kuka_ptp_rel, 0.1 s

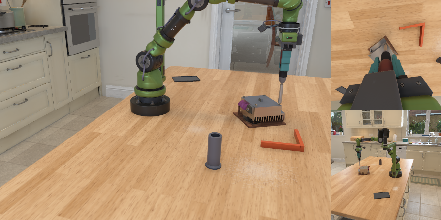R joints 9 36 19 63 -41 99 -28, 513 15 225, 2 1 -100, 10 -100 -1, 35. Camera 464 -1164 485, -30 88 -36, 95 32 0

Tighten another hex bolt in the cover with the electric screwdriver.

PTP_REL {A1 0.07, A2 -0.09, A3 0.03, A4 0.26, A5 0.10, A6 -0.21, A7 0.09}
GRIP(0.0)
